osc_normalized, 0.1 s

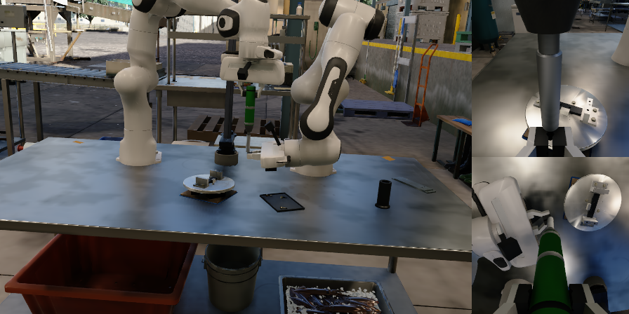R 432 103 1116, 1 -1 -100, -26 -97 1, 30. L 428 113 915, -1 -99 -11, -100 1 0, 3. Camera 1883 149 1309, -96 -6 -27, -7 100 4

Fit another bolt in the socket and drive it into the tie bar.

[0.000, 0.000, 0.014, 0.000, 0.000, 0.000, 1.00, 0.000, 0.000, 0.000, 0.000, 0.000, 0.000, 0.99]
